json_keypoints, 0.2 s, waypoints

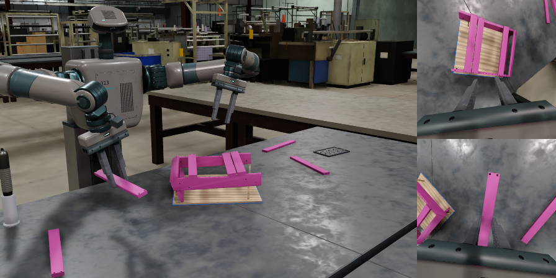R 670 -330 158, 0 25 -97, -2 -97 -25, 29. L 521 224 237, 0 -32 -95, -37 -88 30, 48. Base. Camera 1748 -941 582, -72 65 -24, 67 74 -1
{"right": {"points": [670.2, -360.0, 273.6, 670.9, -305.7, 163.8, 669.8, -353.3, 151.3]}, "left": {"points": [521.0, 263.2, 350.3, 507.9, 194.4, 247.1, 533.5, 254.2, 226.5]}, "base": [0.0, 0.0, 0.000]}

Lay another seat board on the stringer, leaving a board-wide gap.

{"right": {"points": [653.8, -352.6, 309.0, 656.4, -281.9, 210.1, 651.0, -316.8, 192.9]}, "left": {"points": [524.6, 268.1, 357.0, 517.1, 181.7, 267.3, 532.5, 240.2, 235.6]}}
